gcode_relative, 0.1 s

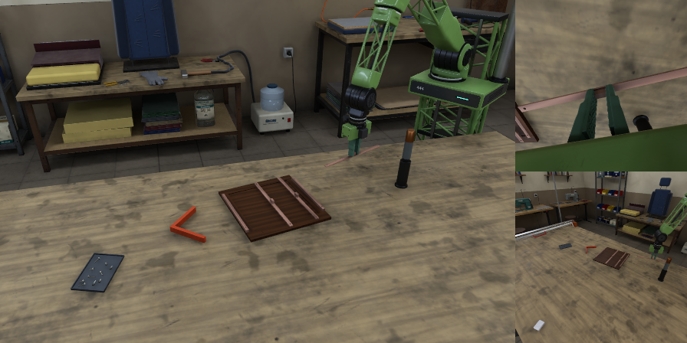R 835 8 77, 0 0 -100, -99 17 0, 17. Base. Camera 2149 815 874, -60 -62 -50, -71 70 -1

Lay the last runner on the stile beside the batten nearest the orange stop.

G91 G1 X0.0 Y0.0 Z0.0 A0.0 B0.0 C0.0 S10.9
M100 (base) 25.1 -13.3 0.0
